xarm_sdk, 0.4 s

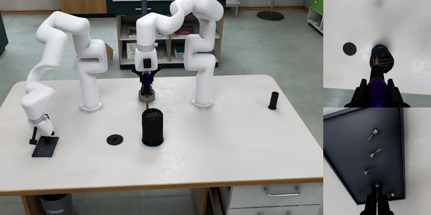R 386 -513 30, -23 6 -97, -27 -96 0, 2. L 370 -3 344, 0 1 -100, -9 100 1, 35. Camera 1772 -24 1119, -83 5 -56, 6 100 0
right.set_servo_cartesian([385.8, -512.7, 30.5, -179.9, 13.6, -15.6])
right.set_gripper_position(18)
left.set_servo_cartesian([369.7, -3.2, 344.4, 179.6, -0.1, -174.8])
left.set_gripper_position(331)

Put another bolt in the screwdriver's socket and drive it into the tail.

right.set_servo_cartesian([385.2, -512.3, 29.5, -179.9, 13.8, -15.6])
right.set_gripper_position(0)
left.set_servo_cartesian([369.8, -3.3, 341.5, 179.7, 0.0, -174.8])
left.set_gripper_position(0)
